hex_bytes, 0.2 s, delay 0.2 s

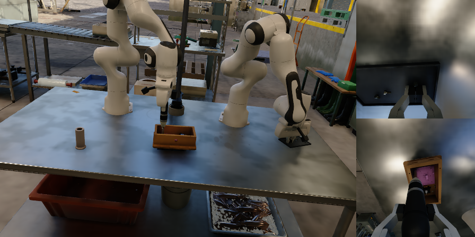R -21 483 1218, 1 100 0, 13 -1 99, 34. L 666 685 1369, 1 100 4, -95 2 -31, 2. Camera 1460, 3 40 91, 100 -9 0

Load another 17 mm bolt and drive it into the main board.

800800800800800800B20800800800800800800FF4
